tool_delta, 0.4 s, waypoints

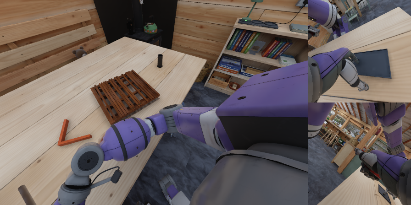R -203 397 -143, -17 81 -56, -14 -58 -80, 0, tips 66 95 80, 21 33 66, 5 32 67, -11 32 65. L -595 463 -225, -14 99 2, -98 -14 16, 52, tips 15 -1 125, 15 -92 125, 6 -44 74, -10 -40 66. Base. Head -38 52. Camera 486, 0 79 61, 100 0 0

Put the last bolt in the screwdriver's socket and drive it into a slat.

R500500499501500500500t498502500i500501497m500503492r500504493 L501498487501500500496t500497499i501506494m500500500r500500500 B500500500 E501500
